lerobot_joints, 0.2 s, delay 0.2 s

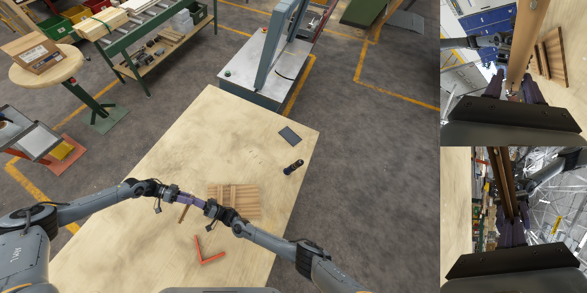R joints 8 15 -76 68 17 47 87, 301 136 166, 38 89 26, -46 -7 89, 5. L joints 44 53 -100 84 -20 56 82, 303 145 167, -23 -95 -19, 46 7 -89, 43. Torso joints 579. Base. Head 0 64. Camera 222 0 930, 44 0 -90, 0 -100 0
{"right_j1.pos": 7.6, "right_j2.pos": 14.8, "right_j3.pos": -75.8, "right_j4.pos": 68.4, "right_j5.pos": 16.9, "right_j6.pos": 46.5, "right_j7.pos": 87.4, "right_grip.pos": 5, "left_j1.pos": 44.2, "left_j2.pos": 52.7, "left_j3.pos": -100.2, "left_j4.pos": 84.2, "left_j5.pos": -20.4, "left_j6.pos": 56.3, "left_j7.pos": 82.3, "left_grip.pos": 45, "t1.pos": 578.5, "forward.pos": 0.0, "left.pos": 0.0, "turn_left.pos": 0.0, "pan.pos": 0.1, "tilt.pos": 64.1}

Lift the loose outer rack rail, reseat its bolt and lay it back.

{"right_j1.pos": 7.6, "right_j2.pos": 14.8, "right_j3.pos": -75.8, "right_j4.pos": 68.4, "right_j5.pos": 16.9, "right_j6.pos": 46.6, "right_j7.pos": 87.4, "right_grip.pos": 0, "left_j1.pos": 46.9, "left_j2.pos": 52.5, "left_j3.pos": -101.9, "left_j4.pos": 84.2, "left_j5.pos": -22.8, "left_j6.pos": 56.3, "left_j7.pos": 81.6, "left_grip.pos": 45, "t1.pos": 578.6, "forward.pos": 0.1, "left.pos": 0.1, "turn_left.pos": 0.0, "pan.pos": 0.2, "tilt.pos": 64.1}
